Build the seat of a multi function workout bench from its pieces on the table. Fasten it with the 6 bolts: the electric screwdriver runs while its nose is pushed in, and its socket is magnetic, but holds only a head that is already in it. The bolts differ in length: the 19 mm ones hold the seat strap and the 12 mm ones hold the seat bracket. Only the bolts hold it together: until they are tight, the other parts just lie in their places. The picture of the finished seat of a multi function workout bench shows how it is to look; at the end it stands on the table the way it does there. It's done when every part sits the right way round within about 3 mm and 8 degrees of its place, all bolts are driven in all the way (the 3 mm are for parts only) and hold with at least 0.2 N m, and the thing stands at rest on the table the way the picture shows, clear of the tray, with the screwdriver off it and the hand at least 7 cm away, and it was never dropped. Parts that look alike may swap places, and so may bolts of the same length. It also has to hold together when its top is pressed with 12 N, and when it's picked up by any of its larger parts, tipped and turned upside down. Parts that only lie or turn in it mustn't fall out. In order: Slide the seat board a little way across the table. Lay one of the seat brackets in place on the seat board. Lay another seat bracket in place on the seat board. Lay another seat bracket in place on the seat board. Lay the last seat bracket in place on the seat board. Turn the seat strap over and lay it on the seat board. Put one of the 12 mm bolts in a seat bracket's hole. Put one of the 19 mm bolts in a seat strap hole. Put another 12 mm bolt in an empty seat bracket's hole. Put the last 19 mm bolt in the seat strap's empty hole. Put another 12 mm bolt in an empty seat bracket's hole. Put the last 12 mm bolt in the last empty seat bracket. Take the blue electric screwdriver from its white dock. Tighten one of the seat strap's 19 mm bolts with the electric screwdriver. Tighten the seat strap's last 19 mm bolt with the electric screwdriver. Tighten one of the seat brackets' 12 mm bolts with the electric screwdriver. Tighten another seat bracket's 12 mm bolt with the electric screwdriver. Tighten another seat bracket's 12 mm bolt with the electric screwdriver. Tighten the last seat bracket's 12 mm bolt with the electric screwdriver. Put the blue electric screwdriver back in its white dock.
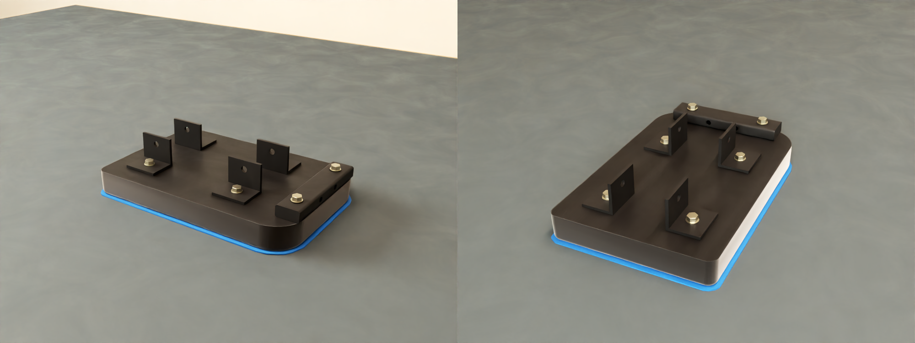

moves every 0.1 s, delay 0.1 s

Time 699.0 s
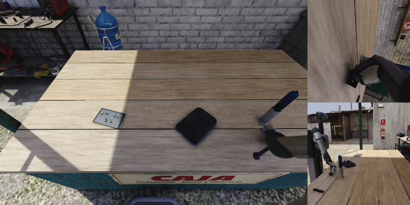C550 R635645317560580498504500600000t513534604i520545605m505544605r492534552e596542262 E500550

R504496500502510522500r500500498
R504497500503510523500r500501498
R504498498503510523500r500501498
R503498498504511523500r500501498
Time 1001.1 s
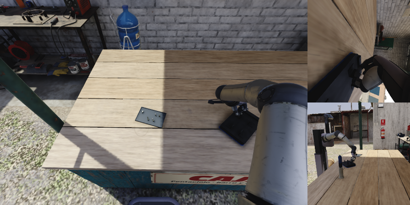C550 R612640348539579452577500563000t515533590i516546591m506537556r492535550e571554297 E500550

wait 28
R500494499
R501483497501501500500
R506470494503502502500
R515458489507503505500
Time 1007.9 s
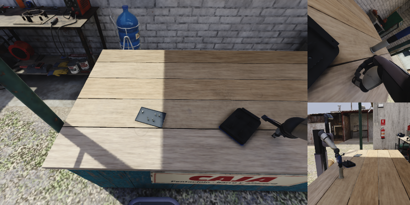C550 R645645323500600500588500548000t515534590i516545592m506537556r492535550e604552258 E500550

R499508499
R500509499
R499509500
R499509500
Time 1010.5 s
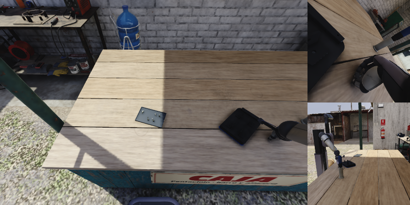C550 R645651323500600500588500548000t515531589i516546590m506537556r492535550e604556259 E500550

Rt500492502i499509502m500500502r500499502
Rt500490502i498511502m500499504r500499503
Rt500489502i498512502m500500504r500499504
Rt499492501i497509501m500500504
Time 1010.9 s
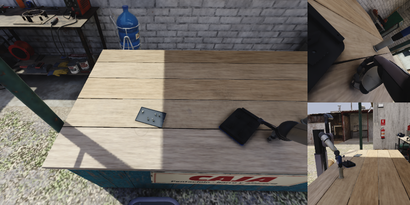C550 R645651323500600500588500548005t515526590i516552591m506537558r492534552e604556259 E500550

R499498498r500500502
R498494497t500499500i500500501
R497489495t500505499i500495499m500500499r500500499
R497485494t500507498i501493498m500500497r500500498
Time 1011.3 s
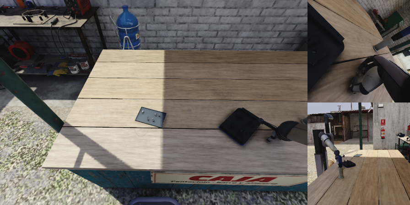C550 R644650322500600500588500548015t514520591i514558592m506537562r492534555e604555258 E500550

R497484494r500500498e499489491
R498484495m500500497r500500498
R498488496i500498500m500500497r500500498
R499492498t500501500r500500498
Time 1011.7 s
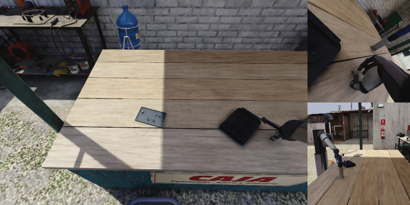C550 R644649316500600500588500548005t514527589i515552590m506537558r492534552e604555251 E500550

Rt500497502i499503502m500500505r500500504
Rm500500505
hold
Rr500500501
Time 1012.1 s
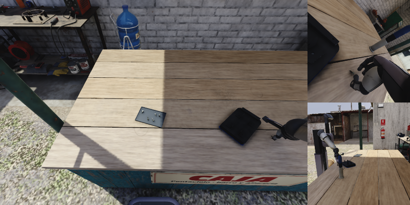C550 R644648316500600500588500548008t514525590i515554591m506536561r492534554e604554251 E500550

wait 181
R500500500
R502500500
R504501500500499499500
R504502500
R504502500
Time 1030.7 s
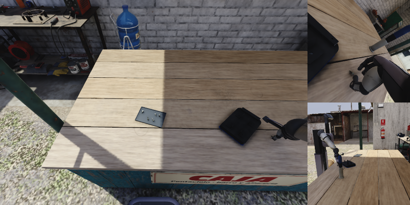C550 R645648316500600499588500548009t514524591i514555592m506537562r492534555e604555251 E500550

R503502500500499500500
R502501500
hold
hold
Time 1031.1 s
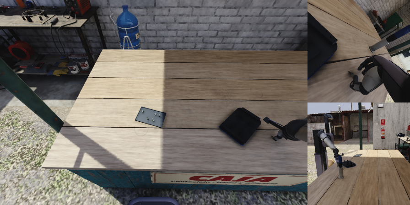C550 R646649316500600499587500549009t514524591i514555592m506537562r492534555e604556252 E500550

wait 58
R499503501
R498508503
R497512504
R497512503
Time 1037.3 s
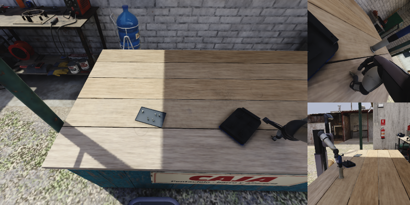C550 R646651317500600499587500549009t514524591i514555592m506537562r492534555e604558252 E500550

R497511502501500500500
R498509500
R499506500
hold
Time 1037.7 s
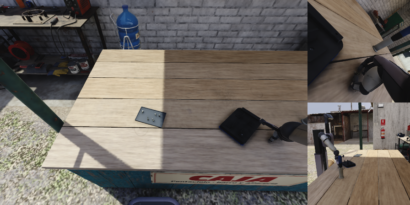C550 R645654317500600500587500549009t514524591i515555591m506537562r492534555e605560253 E500550

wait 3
Rt501500500
hold
hold
Ri500501501
Ri500501502
Rt500504500i500497501
Rt500502500i500499500
Rt500505499i500496499m500500498r500500498
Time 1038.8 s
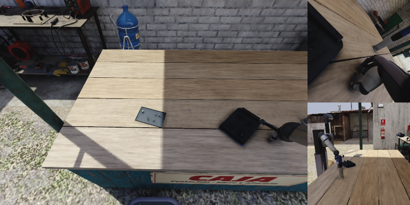C550 R646655318501600501587499549007t515526590i515553591m506537562r492534555e605561253 E500550

Rt501506498i501495498m500500497
Rr500500497
Ri500497499m500500497
Rt500502500i500497500r500500498
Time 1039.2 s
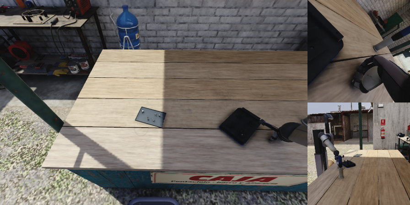C550 R646655317500600500587499549000t515531588i516549589m506537559r492534553e605561253 E500550

Rt500502499m500500497r500500498
Rt500503499i501497500r500500498
Ri500497500m500500497r500500498
Rt500503500r500500498
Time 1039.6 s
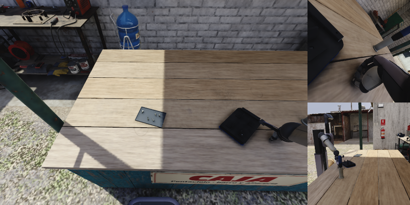C550 R646655317500600500587500549000t515533588i516547589m506537556r492534550e605561253 E500550

Rt500501501r500501498
Ri500499500m500501500
Rr500501500
Rt500502500m500500502
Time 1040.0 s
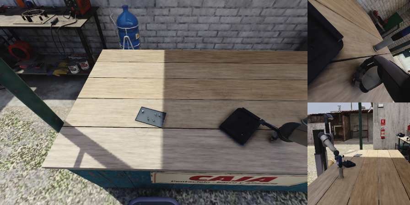C550 R646655317500600500587500549000t515533589i516546589m506537554r492535548e605561253 E500550

Rr500500501
Rr500500501
Ri500498500
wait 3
Rt500502499
hold
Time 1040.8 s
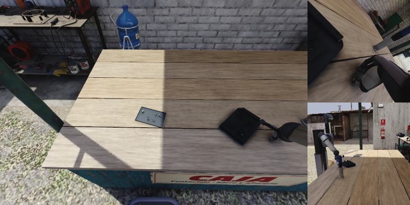C550 R646655317500600500587499549000t515534589i516546590m506537556r492535549e605561253 E500550

hold
R499499499
R499496499
R499492499m500500499r500500499
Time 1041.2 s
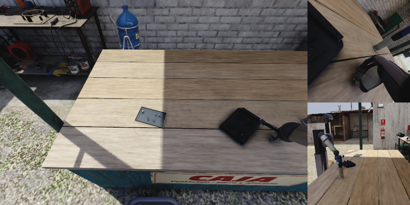C550 R646655317500600500587499549000t515534589i516546590m506537556r492535549e605561253 E500550

R499488500
R499484500t500501500
R499484501
R499488500m500500501r500500501
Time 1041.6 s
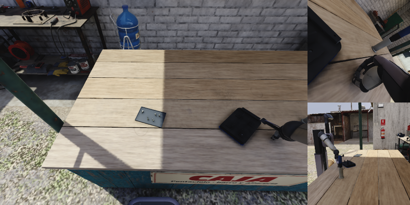C550 R645651317500600500587500549000t515534589i516546590m506537555r492535549e604557252 E500550

hold
Ri500498500
hold
hold
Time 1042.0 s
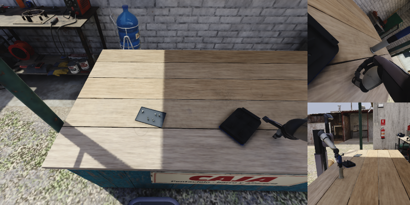C550 R645649317500600500587500549000t515534590i516546591m506537556r492535550e604556252 E500550

Rt500502499
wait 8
Rm500500501
Ri500498499r500500501
hold
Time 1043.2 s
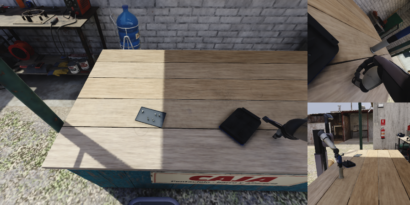C550 R645649317500600500587500549000t515534590i516546591m506537556r492535550e604556252 E500550

hold
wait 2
Rt500502500
hold
hold
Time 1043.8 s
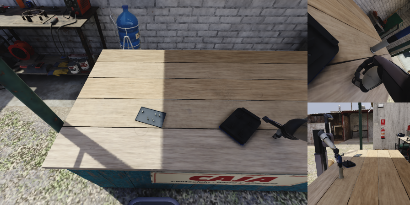C550 R645649317500600500587500549000t515534590i516546591m506537557r492535550e604556252 E500550

hold
Ri501497498
hold
hold
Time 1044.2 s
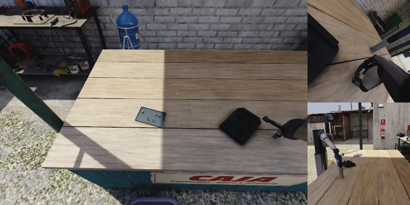C550 R645649317500600500587500549000t515534590i516546591m506537557r492535550e604556252 E500550

hold
Rt501502499
hold
hold
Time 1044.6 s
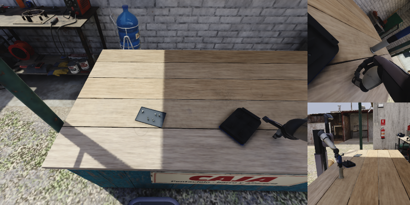C550 R645649317500600500587500549000t515534590i516545591m506537557r492535550e604556252 E500550

hold
hold
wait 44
R499492500
R498481502499500500500e498489497
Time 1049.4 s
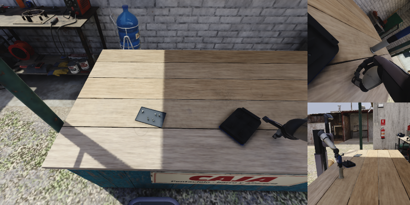C550 R645649317500600500587500549000t516534590i516545591m506537557r492535550e604556252 E500550

R494466504498499499500
R489452507495498497500e482463507
R481447512492497495500
R472448520487497492500
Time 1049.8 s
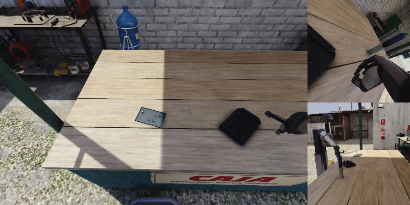C550 R642633324503600496586500551000t516534590i516545591m506537557r492535550e599542258 E500550

R464459527484496490500
R459473531482495489500i500498499
R458486532481495489500
R459495531482495489500
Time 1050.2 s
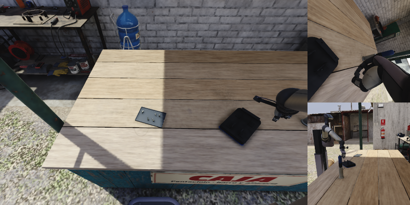C550 R633626327513597480584499554000t516534590i516545591m506537557r492535550e592539261 E500550

R460503531483495488500
R458511532483494487500
R459520531483494488500
R462530527485495489500e466534545
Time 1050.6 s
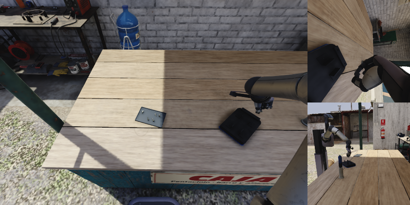C550 R619627338530587461580499560000t516534590i516545591m506537557r492535550e576542282 E500550

R471534520489497492500
R481533512493498494500
R489527506
R493520502498499498500
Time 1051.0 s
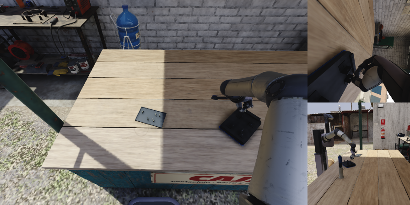C550 R612637342537580453578500562000t516534590i516545591m506537557r492535550e570551290 E500550

R496514501
R498510500
R500507500
R500505500
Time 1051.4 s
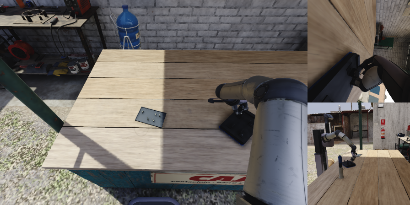C550 R611642343539579452578500563000t516534590i516545591m506537557r492535550e568556293 E500550

R500503500
hold
hold
hold
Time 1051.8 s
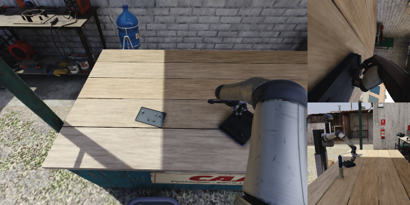C550 R611643343539579452578500563000t516534590i516545591m506537557r492535550e567557294 E500550

hold
hold
hold
hold
hold
hold
hold
hold
hold
hold
hold
hold
hold
hold
hold
hold
hold
hold
hold
hold
hold
hold
hold
hold
hold
hold
hold
hold
hold
Rt500502499
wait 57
Ri500497498
hold
hold
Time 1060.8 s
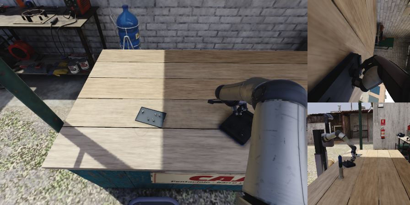C550 R611643343539579452578500563000t516534590i516545591m506537557r492535550e567557294 E500550

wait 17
Rt499502499
hold
hold
Rt500502499
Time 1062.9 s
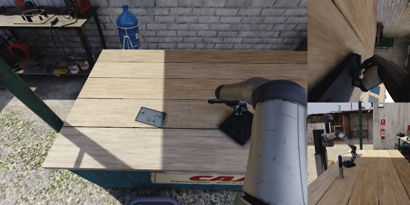C550 R611643343539579452578500563000t515534590i516545591m506537557r492535550e567557294 E500550

hold
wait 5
R500499499497500497500t501503499i501496498r500500499
R501501500492500493500m500500499
R502503501488500490500m500500498r500500498
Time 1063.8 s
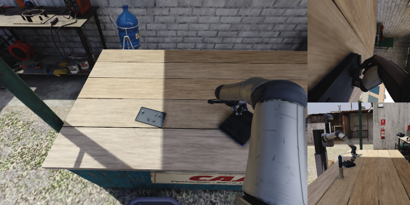C550 R612643343541576450578500563000t515534590i516545591m506537556r492535550e566559294 E500550

R503505502486500488500
R503504502486500489500t500504498
R503504500488500491500
R502502500491499493500
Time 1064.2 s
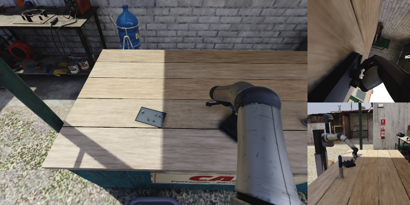C550 R613645344549562439578500563000t515534590i516545591m506537555r492535548e562568298 E500550

R502502499494499494500
R501501500495499495500
hold
R500500499497500498500
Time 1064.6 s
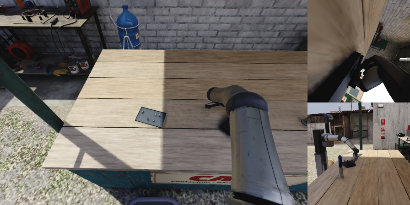C550 R614645344553555435577500563000t515534590i516545591m506537555r492535548e560573299 E500550

R500499499
hold
hold
hold
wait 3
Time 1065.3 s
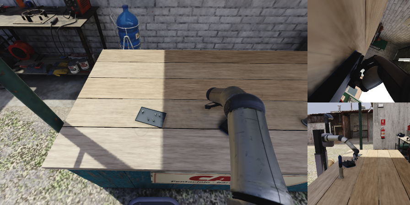C550 R614645344553554435577500563000t515534590i516545591m506537555r492535548e560574299 E500550

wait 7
R499501500501500500500
R499502500
R499502500
R500501500
hold
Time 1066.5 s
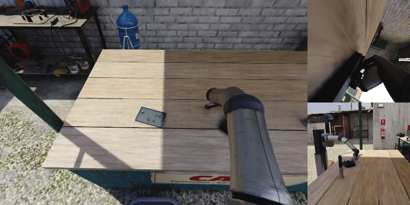C550 R614646344553554435578500563000t515534590i516545591m506537555r492535548e560574299 E500550

R500500499
R500500499499500499500
hold
R500500498t501504498
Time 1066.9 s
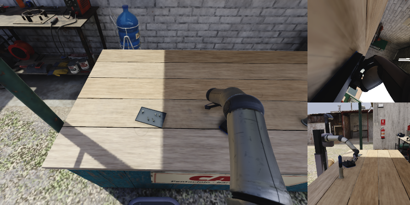C550 R614646344554554435577500563000t515534590i516545591m506537555r492535548e560575299 E500550

R500500498499500499500
hold
R500500498
R499500498
